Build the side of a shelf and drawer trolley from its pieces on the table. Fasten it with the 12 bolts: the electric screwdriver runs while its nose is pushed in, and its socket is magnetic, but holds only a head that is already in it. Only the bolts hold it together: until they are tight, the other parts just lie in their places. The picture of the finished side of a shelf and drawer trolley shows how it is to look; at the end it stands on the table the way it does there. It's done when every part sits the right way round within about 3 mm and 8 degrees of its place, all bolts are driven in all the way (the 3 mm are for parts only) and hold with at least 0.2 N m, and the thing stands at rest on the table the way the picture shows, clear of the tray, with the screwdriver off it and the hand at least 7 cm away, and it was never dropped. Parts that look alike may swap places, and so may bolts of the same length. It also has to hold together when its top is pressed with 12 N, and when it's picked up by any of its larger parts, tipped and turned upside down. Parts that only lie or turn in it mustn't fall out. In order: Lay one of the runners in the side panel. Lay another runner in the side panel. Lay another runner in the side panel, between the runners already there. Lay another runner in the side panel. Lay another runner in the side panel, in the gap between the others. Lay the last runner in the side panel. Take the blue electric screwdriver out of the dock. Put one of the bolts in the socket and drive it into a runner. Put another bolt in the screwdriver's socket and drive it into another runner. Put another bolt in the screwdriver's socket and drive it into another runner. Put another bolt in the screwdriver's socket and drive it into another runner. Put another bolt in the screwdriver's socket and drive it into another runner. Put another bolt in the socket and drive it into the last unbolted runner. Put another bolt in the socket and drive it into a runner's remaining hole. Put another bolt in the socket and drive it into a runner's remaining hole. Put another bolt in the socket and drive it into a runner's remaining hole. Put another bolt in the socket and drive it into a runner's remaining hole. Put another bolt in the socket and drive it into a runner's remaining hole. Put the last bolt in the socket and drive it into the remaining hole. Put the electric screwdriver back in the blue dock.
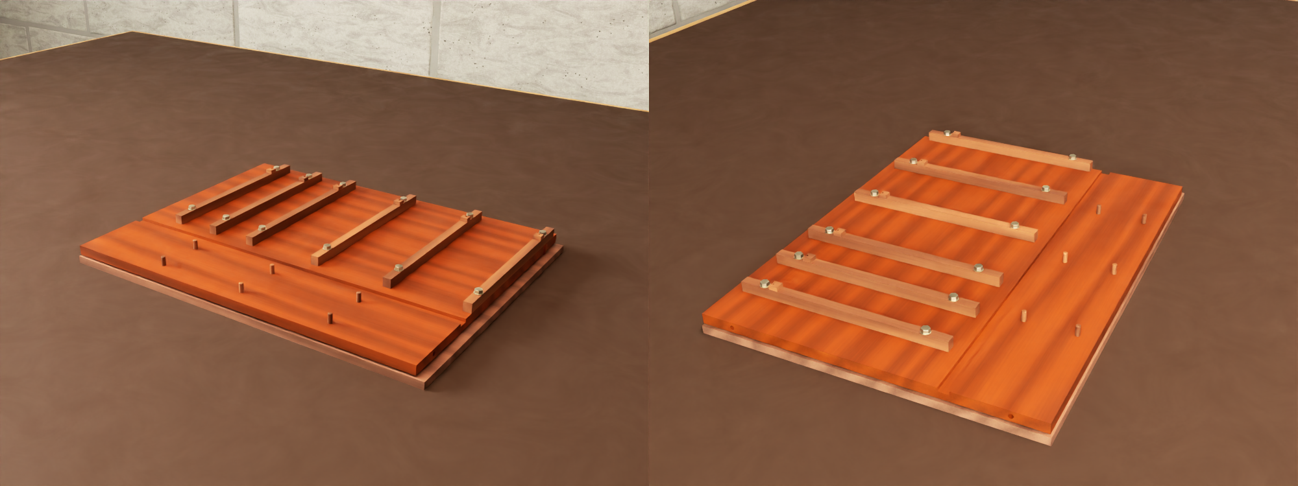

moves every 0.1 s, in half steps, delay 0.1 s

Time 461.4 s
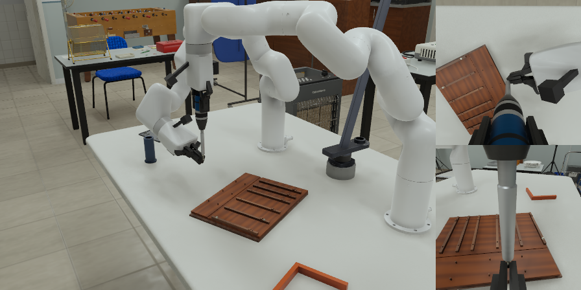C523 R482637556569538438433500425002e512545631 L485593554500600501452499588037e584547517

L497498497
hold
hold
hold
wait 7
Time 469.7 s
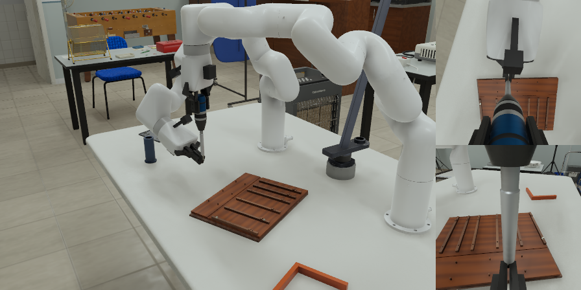C523 R482637556569538438433500425002e512545631 L485593554501600501561499580037e581550516

L503494500
L504494502
L503494500498500501500
hold
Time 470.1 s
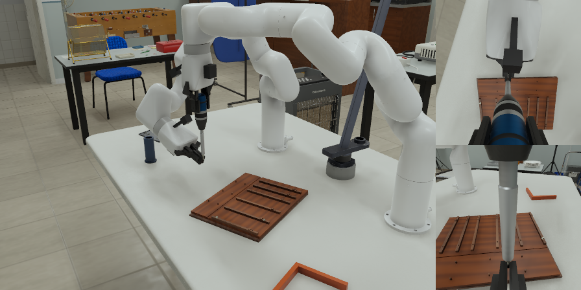C523 R482637556569538438433500425002e512545631 L485593554501600500561499580037e582549516

hold
L500500500
hold
hold
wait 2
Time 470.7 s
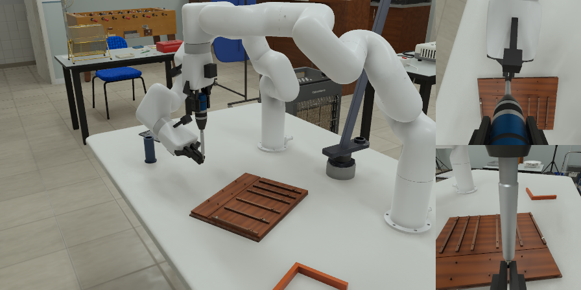C523 R482637556569538438433500425002e512545631 L485593554501600500561500580037e582549516

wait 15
L502498499
hold
L500498500501500502500
hold
hold
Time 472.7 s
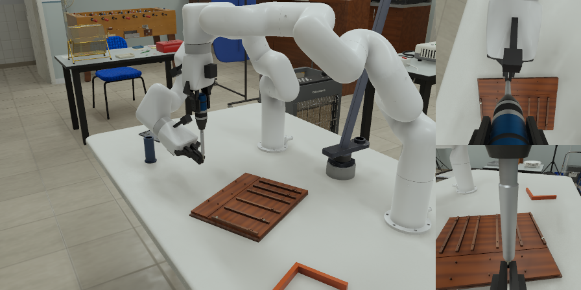C523 R482637556569538438433500425002e512545631 L485593554500600500561500580037e582549516

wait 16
L500500500
L500502500
L502502499500504500500
L502498499500516500500
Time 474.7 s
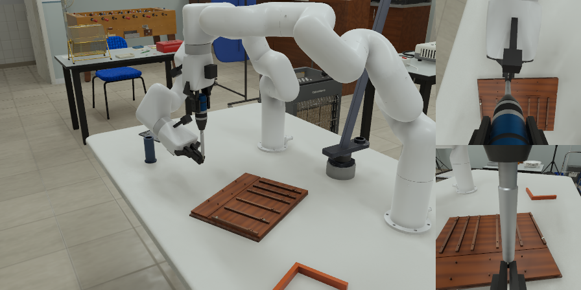C523 R482637556569538438433500425002e512545631 L485593554500600500561499579037e583548516

L500496500500530500500
L500498500500538500500
L499500498500538500500
L499498498500538500500
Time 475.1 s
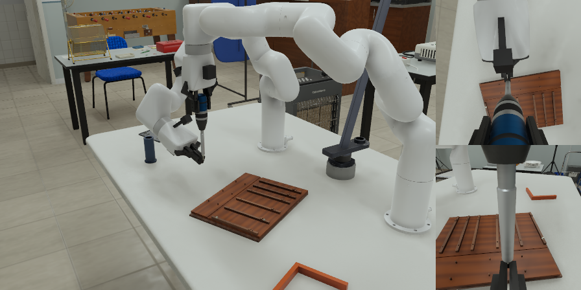C523 R482637556569538438433500425002e512545631 L485593554500600500575499566037e583548515

L501498502500538500500
L500498500500538500500
L500498500500538500500
L500498500500538500500
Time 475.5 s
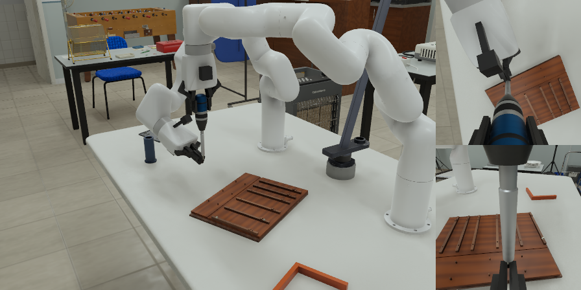C523 R482637556569538438433500425002e512545631 L485593553500600500591499542037e582549515

L499498498500538500500
L499500498500538500500
L500498500500538500500
L501496502500538500500
